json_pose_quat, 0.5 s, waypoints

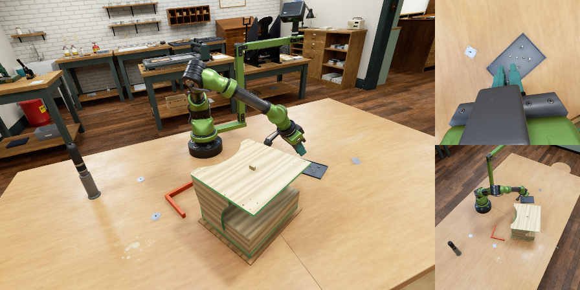R 326 309 839, 1 53 -85, 100 -4 -1, 12. Camera 957 -238 1350, -83 26 -50, 35 93 -9
{"arm": {"position": [0.326, 0.309, 0.839], "rotation": [0.195, -0.694, -0.665, -0.196], "gripper": 0.012}}

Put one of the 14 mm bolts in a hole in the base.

{"arm": {"position": [0.326, 0.305, 0.819], "rotation": [0.226, -0.633, -0.713, -0.198]}}
